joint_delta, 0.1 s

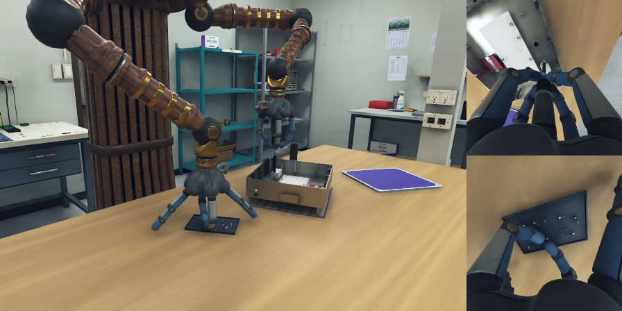R joints 34 76 -129 97 67 -55 103, 576 -148 768, 0 0 -100, 88 -47 0, 6, tips 0 -13 163, 146 0 157, 0 13 163, -146 0 158. L joints 56 93 -125 126 69 -61 119, 499 272 938, 0 1 -100, -71 -70 -1, 22, tips 0 20 178, 21 0 178, 0 -22 177, -21 0 177. Torso joints 462. Base. Camera 1220 -706 1198, -67 70 -25, 72 70 1

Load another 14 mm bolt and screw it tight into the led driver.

R498497499494500502493501t500500500i500500500m500500500r500500500 L500501501500501500500485t502475484i466500476m500533477r533500476 B500500500
